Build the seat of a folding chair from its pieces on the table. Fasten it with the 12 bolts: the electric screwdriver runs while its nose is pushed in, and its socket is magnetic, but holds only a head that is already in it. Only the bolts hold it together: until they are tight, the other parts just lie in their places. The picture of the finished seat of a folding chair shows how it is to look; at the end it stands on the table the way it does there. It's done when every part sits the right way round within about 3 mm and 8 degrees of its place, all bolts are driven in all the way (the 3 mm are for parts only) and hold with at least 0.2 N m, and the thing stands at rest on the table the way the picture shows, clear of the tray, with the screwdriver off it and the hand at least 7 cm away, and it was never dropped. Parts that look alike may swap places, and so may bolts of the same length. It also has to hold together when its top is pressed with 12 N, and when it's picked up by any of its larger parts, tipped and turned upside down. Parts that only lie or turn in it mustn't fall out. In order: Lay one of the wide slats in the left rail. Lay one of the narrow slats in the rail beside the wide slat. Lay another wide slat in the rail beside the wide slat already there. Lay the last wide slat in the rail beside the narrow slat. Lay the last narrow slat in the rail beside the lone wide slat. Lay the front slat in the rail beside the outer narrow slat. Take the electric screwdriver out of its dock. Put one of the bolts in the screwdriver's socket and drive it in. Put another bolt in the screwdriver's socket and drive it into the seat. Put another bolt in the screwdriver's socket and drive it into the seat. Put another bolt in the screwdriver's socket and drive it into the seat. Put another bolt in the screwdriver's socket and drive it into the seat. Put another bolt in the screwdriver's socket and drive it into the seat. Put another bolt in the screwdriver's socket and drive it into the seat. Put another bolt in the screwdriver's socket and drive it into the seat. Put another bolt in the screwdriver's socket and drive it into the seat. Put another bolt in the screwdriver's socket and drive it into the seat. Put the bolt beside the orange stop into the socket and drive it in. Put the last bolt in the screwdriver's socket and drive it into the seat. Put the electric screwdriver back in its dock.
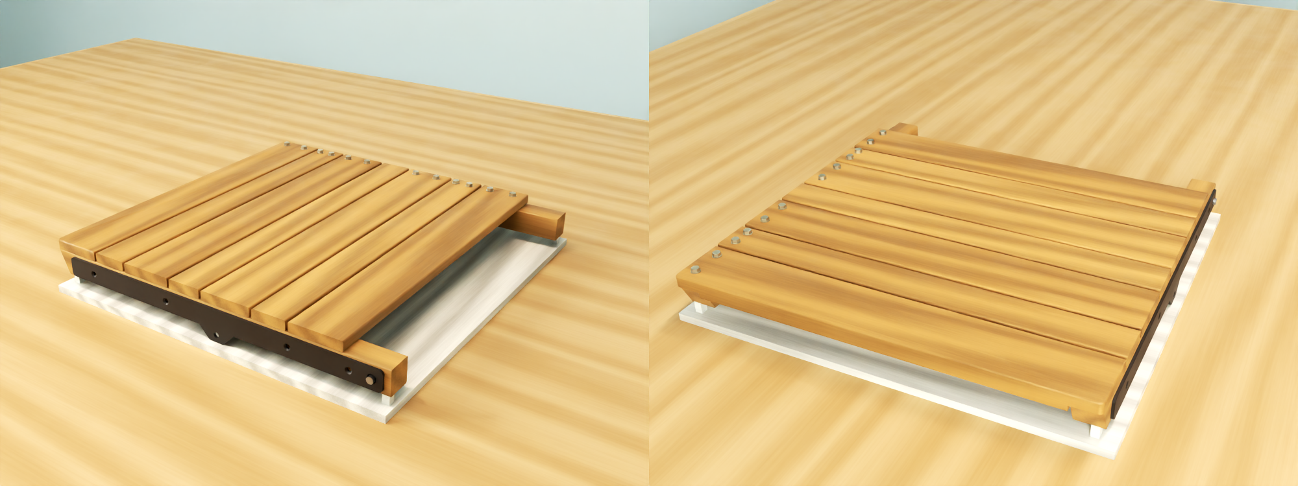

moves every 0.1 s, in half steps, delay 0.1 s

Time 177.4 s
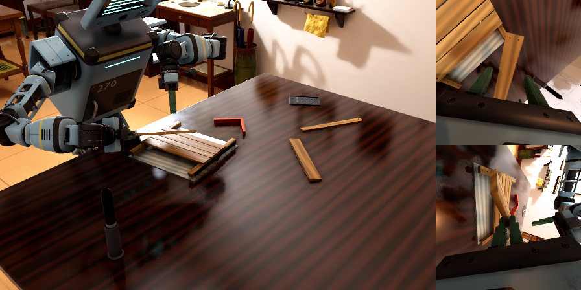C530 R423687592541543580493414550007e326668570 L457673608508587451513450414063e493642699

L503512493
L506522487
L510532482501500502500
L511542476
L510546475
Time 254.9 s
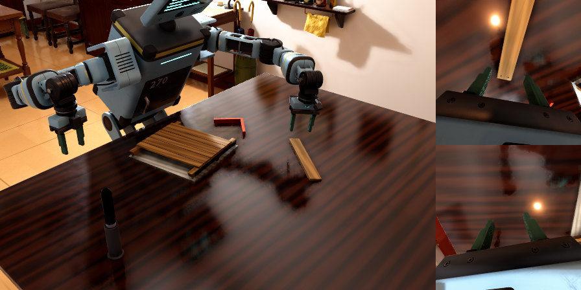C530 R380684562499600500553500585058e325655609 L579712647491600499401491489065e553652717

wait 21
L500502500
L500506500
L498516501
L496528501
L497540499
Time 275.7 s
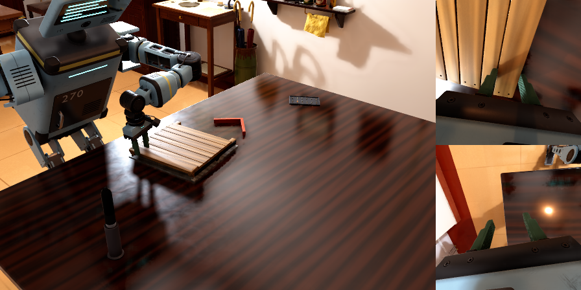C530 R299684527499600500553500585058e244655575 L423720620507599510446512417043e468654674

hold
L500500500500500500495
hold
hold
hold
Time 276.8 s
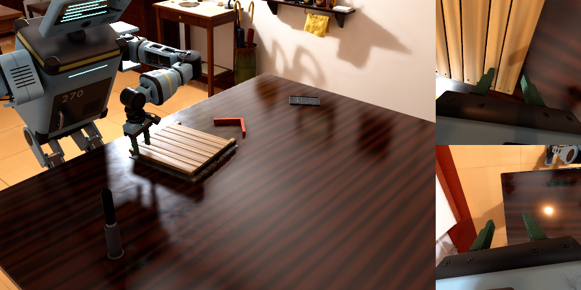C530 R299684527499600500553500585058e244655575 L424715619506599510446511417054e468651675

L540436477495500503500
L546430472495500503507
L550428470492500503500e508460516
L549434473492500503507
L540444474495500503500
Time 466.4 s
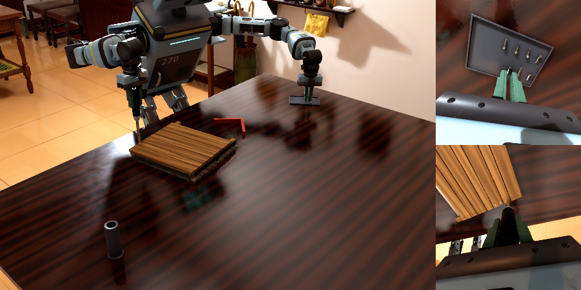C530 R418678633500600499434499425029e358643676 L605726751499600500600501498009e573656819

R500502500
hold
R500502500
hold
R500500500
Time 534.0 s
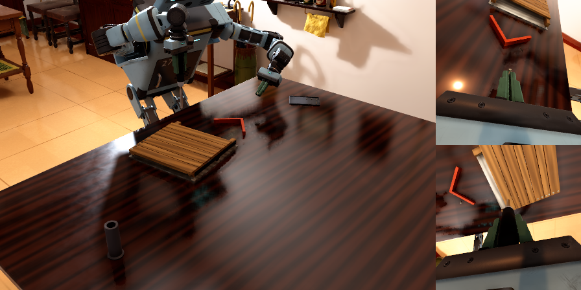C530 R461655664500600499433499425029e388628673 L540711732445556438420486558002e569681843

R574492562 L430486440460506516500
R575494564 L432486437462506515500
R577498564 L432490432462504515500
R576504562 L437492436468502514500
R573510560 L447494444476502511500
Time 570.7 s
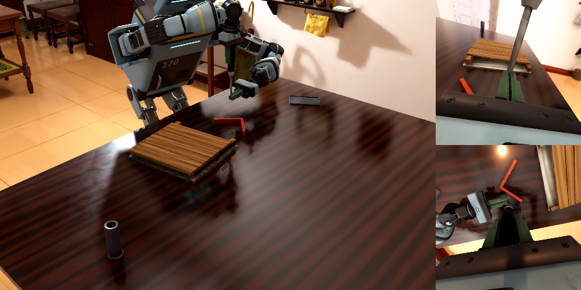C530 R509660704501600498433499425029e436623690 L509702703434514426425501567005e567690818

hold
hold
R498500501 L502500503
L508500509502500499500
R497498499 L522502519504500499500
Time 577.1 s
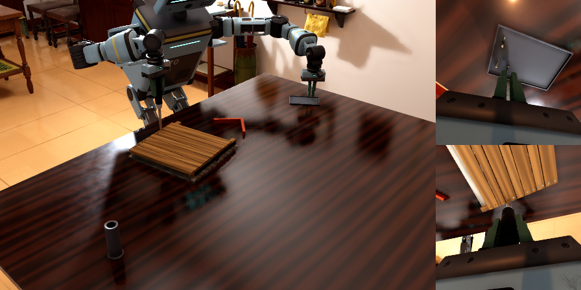C530 R436678661501600499434500425029e363643674 L611725765500600500400500504008e574656831

hold
R500500500
R500502500
R500502500
R500502500
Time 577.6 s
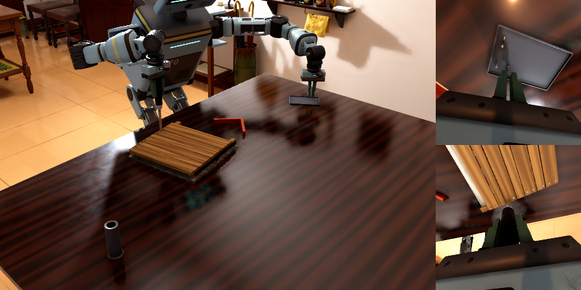C530 R436679661501600499434500425029e363644674 L611725765500600500400500504008e574656831

hold
R500502500
hold
R500504500
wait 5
Re528596481
hold
R497502499
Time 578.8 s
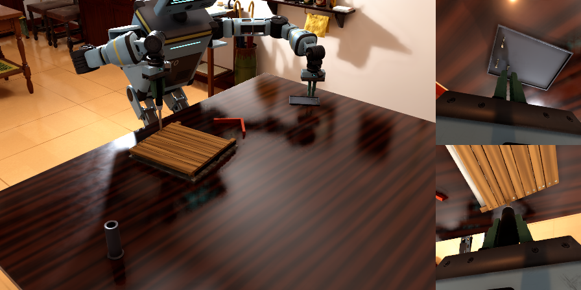C530 R436680661500600498434499425029e366654672 L611726766500600500400500504008e574658831

R497508499
hold
R500508500
hold
hold
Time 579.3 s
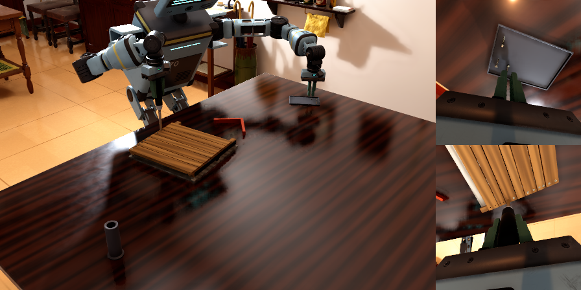C530 R436680661501600499433499425029e366656672 L611725765500600500400500504008e574658831

hold
hold
R500508500e503516498
R500510500
hold
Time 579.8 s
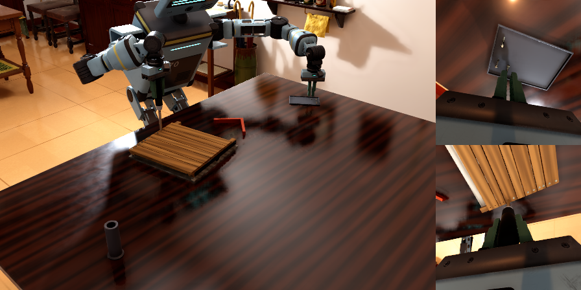C530 R436680661501600499434499425029e367657672 L611726765500600500400500504008e574658831

hold
hold
R499510498
hold
hold
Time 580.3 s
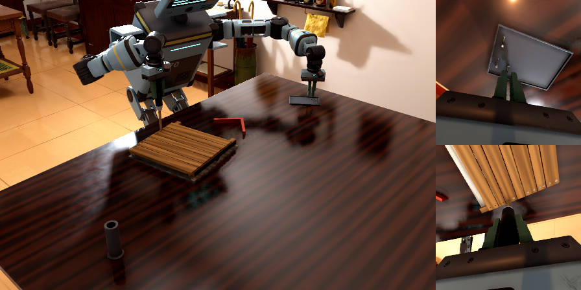C530 R436681661501600499434500425029e367658672 L611725765500600499400500504008e574658831

R500508500
R500510500
hold
hold
hold
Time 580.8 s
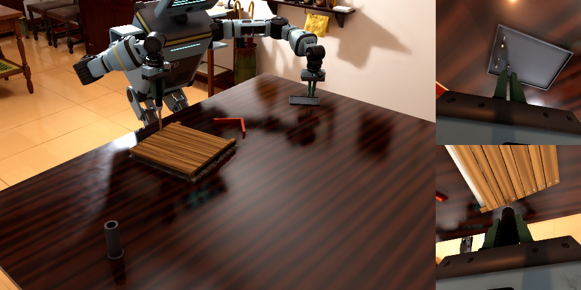C530 R436681661501600499434499425029e367658672 L611725765500600500400500504008e574658831

R500510500
hold
hold
hold
R500510500 L502502499
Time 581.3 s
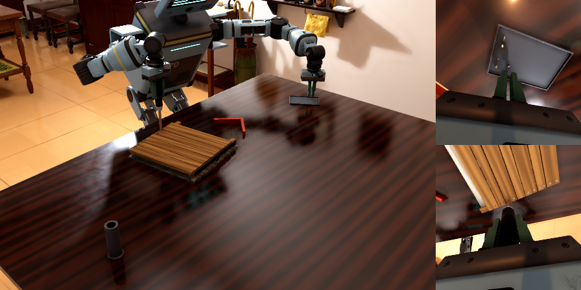C530 R436681661501600499434499425029e367658672 L611725765500600500400500504008e574658831

L503506498
L502508496
L502508496
R499510498 L502508496500502500500
L502508496
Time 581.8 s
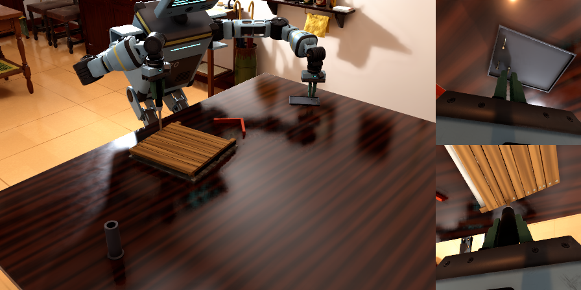C530 R436681661501600499434499425029e367658672 L612727765500600500400500504008e574659831

L501508497
R500510500 L500508500
L500506500
L500506500
L502506499
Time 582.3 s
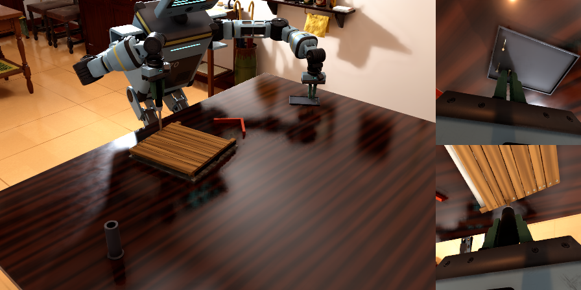C530 R436681661501600499433499425029e367658672 L612729765500600499400500505008e574660830

R500510500 L502506499
L500504500
L500504500
R500510500
hold
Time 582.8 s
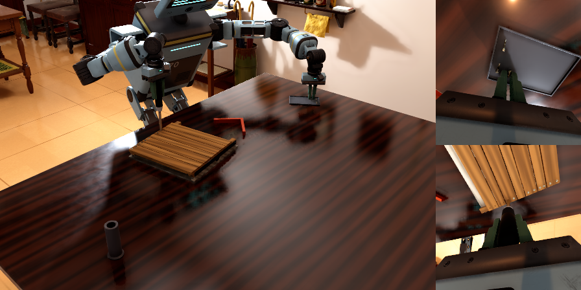C530 R436681661501600499433499425029e366658672 L612730765500600499400500505008e574660830

hold
R500510500
hold
L500506500500500500497
R500510500
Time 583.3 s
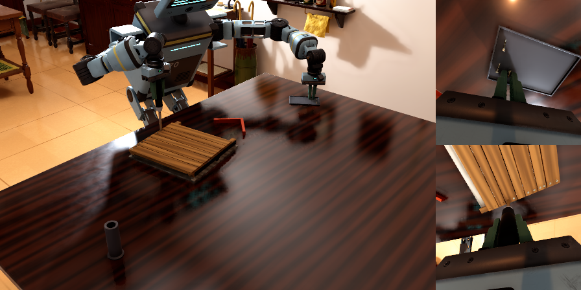C530 R436682661501600499433499425029e366658672 L612730765500600499400501505008e574660830

hold
L500506500500500500504
R502510499
hold
R500510500 L500506500500500500504
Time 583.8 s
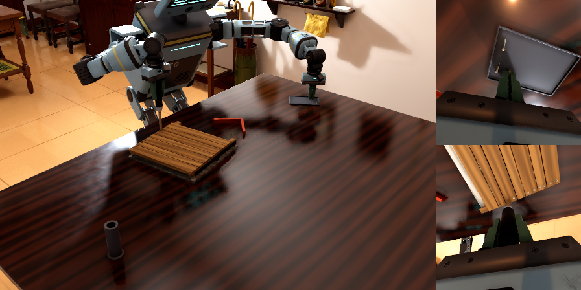C530 R436682661501600499433499425029e366658672 L612730765501600499400501505003e574660830

hold
hold
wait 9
L502504499
R500508500 L502500499
R500502500e497492502 L501494497
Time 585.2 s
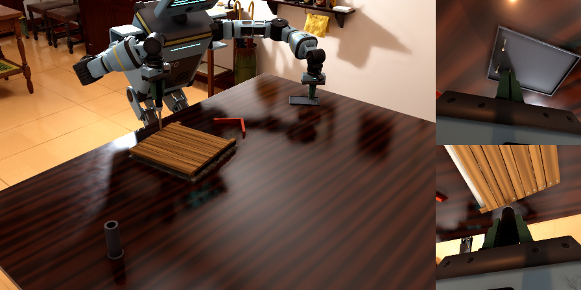C530 R436682661501600499433500425029e366658672 L612730765500600499400500505002e574660830

R500492500e497482502 L497480495e499492503
R501480502e498474501 L490468492497502502500
R507466507e507470500 L474464489493506507500
R516452513e516460499 L459458477484510513500e499490517
R531454518e527452497 L434472464479514519500
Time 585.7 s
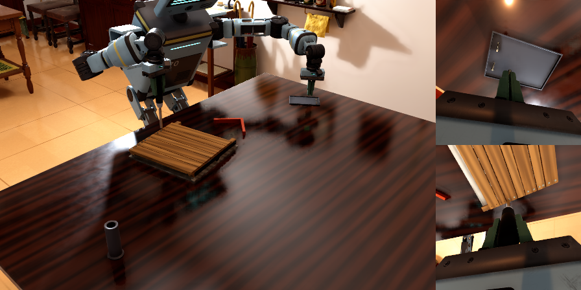C530 R438675662501600499433500425029e368651672 L607721761496600493401496510002e574657832

R546454527e538448499 L414484456472516523500e500514526
R563446538e549432502 L405480445466518525500
R568450546 L400488448464520526500
R573450546e569452503 L401476443460520523500
R569464541 L399482447460518523500e499516517
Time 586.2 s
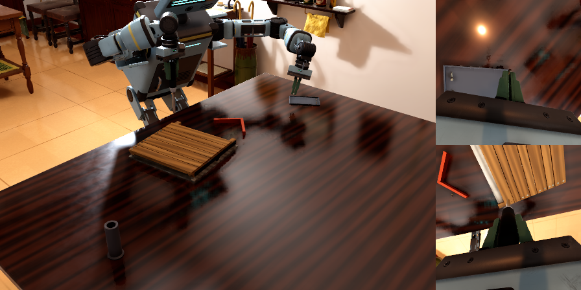C530 R452663671500600499434500425029e379638672 L584717749474592469405483528002e574660837

R569464541 L400482448462516522500
R571464542 L402480449463516520500
R570472545 L401484447460516519500
R571478542 L400484446458514520500
R569484541 L399482444457512518500
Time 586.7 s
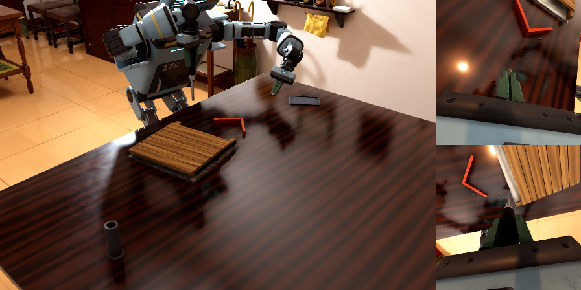C530 R471655683500600499433499425029e398630674 L557712734453569446415480549002e574665840

R568492539 L401482443456512517500e498534482
R574500540 L402486445456512517500
R578506540 L402490445455508515500
R577514538 L403492446455506515500
R572518537 L407492448458506516500
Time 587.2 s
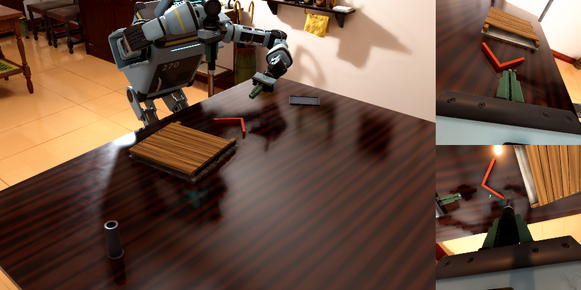C530 R491654694500600499433500425029e418626680 L531708719438536430423491563002e573676834

R563520535 L421494451467504512500
R558520531 L436494456477502508500
R546518527e540500524 L453496464486500504500
R532516524 L467502471494500502500
R517508515 L479502483
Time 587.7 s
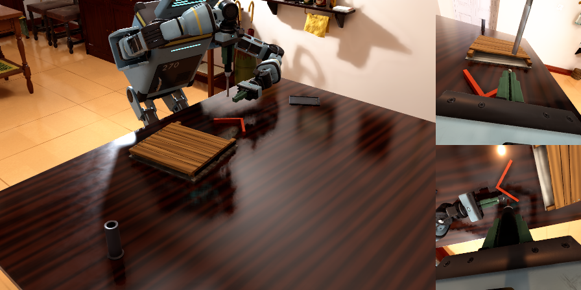C530 R507660703501600499434500425029e435627688 L512706706434513426425500566002e567694822

R507506507 L488500489
hold
hold
hold
hold
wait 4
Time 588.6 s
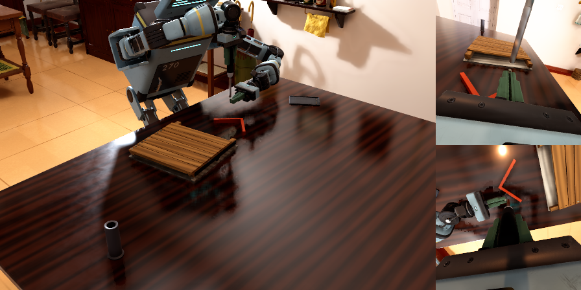C530 R508661704501600499434500425029e436627689 L511706705434514426425501567002e567694820

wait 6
L497500499
L495500496
L494498494
L496498493
L497498495
L498496497
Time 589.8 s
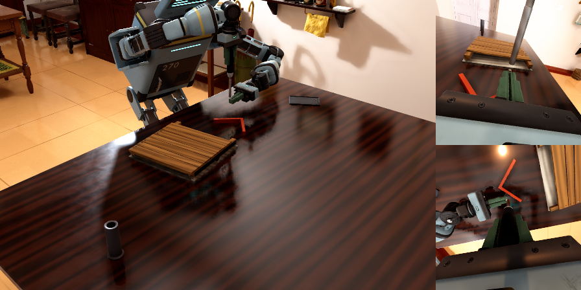C530 R508661704501600499434500425029e436627689 L510706704434514426425500567002e567694819

L498496497
L495496496
L495494496
L495492496
L496492498
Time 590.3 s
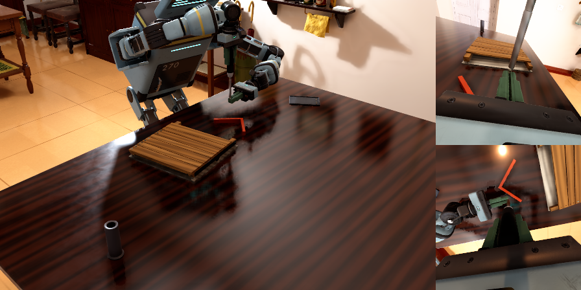C530 R508661704501600499434500425029e436627689 L509705702434514426425500567002e567692817

L499494498
L500496500
hold
L498496501
L499492503
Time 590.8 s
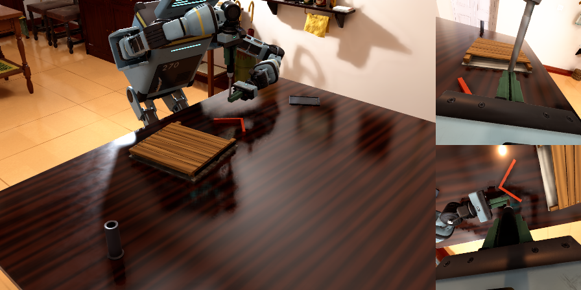C530 R508661704501600499434500425029e436627689 L508704702434514426425501567002e567692817

L501488502
L500484500e504484499
L500484500
L500488500
L500492500498500501504
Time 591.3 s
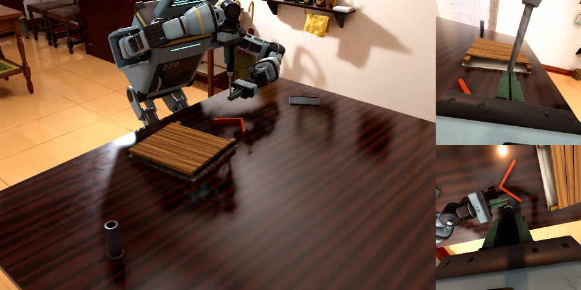C530 R508660704501600499434500425029e436627689 L508702703434515426425500567002e568689816

hold
R500508500 L500496500
R500506500 L500500500
hold
hold
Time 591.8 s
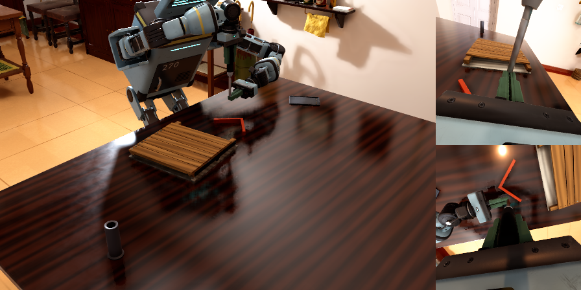C530 R508660704501600499434500425029e436627689 L508702703434514426425501567002e568689817

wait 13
L498498501
hold
hold
L500498500
hold
hold
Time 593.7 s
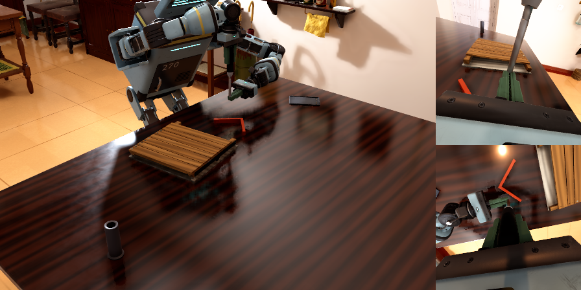C530 R508660704501600499434500425029e436627689 L508702703434514426425501566001e568689817

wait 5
L500498500498500501514
L500498500498500501508
hold
L502502503
R501498502 L505502508
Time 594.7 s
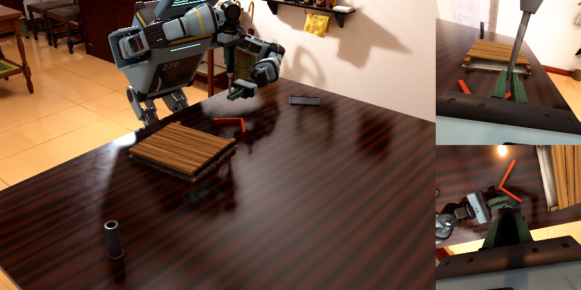C530 R508661704501600499434500425029e436627689 L508702703434513426425501566011e568689817

R501496502 L515502516507498503500
R499494498 L528502525517496508500
R488492493 L542504528528494513500
R479490490 L548504531536492519500
R465492482 L555506529547488524500
